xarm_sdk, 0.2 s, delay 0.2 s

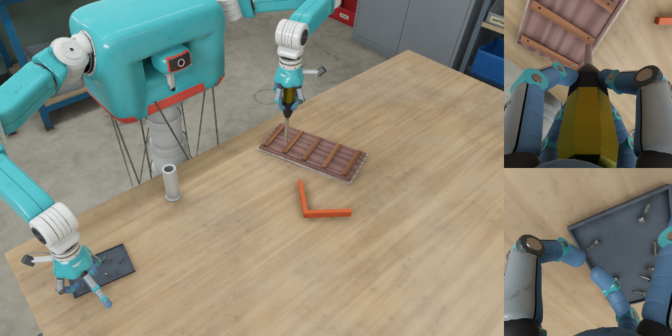R 483 -520 28, 0 0 -100, -18 98 0, 12, tips 0 -13 111, 93 0 111, 0 13 111, -96 0 109. L 438 176 193, 1 -1 -100, 100 8 1, 26, tips 0 21 120, 21 0 121, 0 -18 120, -19 0 121. Base. Camera 1157 -585 903, -55 48 -68, 66 75 0
right.set_servo_cartesian([482.9, -520.2, 28.4, 179.8, -0.2, -169.4])
right.set_gripper_position(84)
right.move_thumb(0.0, -12.9, 110.8)
right.move_index(93.1, 0.0, 111.3)
right.move_middle(0.0, 13.0, 110.8)
right.move_ring(-96.1, 0.0, 108.7)
left.set_servo_cartesian([438.3, 176.4, 192.8, 179.4, 0.4, 94.8])
left.set_gripper_position(177)
left.move_thumb(0.0, 21.3, 120.5)
left.move_index(21.1, 0.0, 121.4)
left.move_middle(0.0, -18.4, 120.4)
left.move_ring(-18.7, 0.0, 120.5)
base.move(0.0, 0.0, 0.0)

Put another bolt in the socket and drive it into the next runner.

right.set_servo_cartesian([482.8, -520.2, 28.4, 179.8, -0.2, -169.4])
right.set_gripper_position(83)
right.move_thumb(0.0, -13.0, 110.9)
right.move_index(96.3, 0.0, 108.2)
right.move_middle(0.0, 12.5, 110.9)
right.move_ring(-95.8, 0.0, 109.1)
left.set_servo_cartesian([439.8, 178.2, 186.5, 179.4, 0.4, 94.8])
left.set_gripper_position(78)
left.move_thumb(1.0, -3.7, 104.5)
left.move_index(-18.9, 4.0, 89.4)
left.move_middle(7.0, 13.7, 96.4)
left.move_ring(14.3, 4.0, 94.5)
